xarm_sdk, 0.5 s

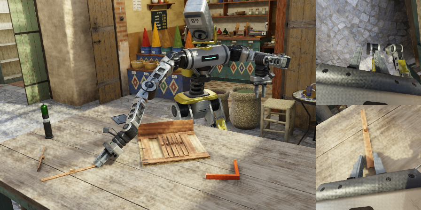R 421 -790 15, 6 -82 -57, -100 -8 0, 25. L 332 199 152, 1 0 -100, -18 -98 0, 32. Base. Camera 1699 -974 677, -89 35 -30, 38 92 -6
right.set_servo_cartesian([420.6, -790.0, 15.1, 179.9, -55.2, -85.4])
right.set_gripper_position(197)
left.set_servo_cartesian([331.6, 198.9, 151.7, -180.0, -0.8, -10.5])
left.set_gripper_position(246)
base.move(0.0, 0.0, 0.0)

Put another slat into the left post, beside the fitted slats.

right.set_servo_cartesian([419.1, -790.0, 14.1, 179.3, -54.9, -85.1])
right.set_gripper_position(151)
left.set_servo_cartesian([331.7, 198.7, 151.7, -180.0, -0.7, -10.5])
base.move(0.0, -0.1, 0.0)
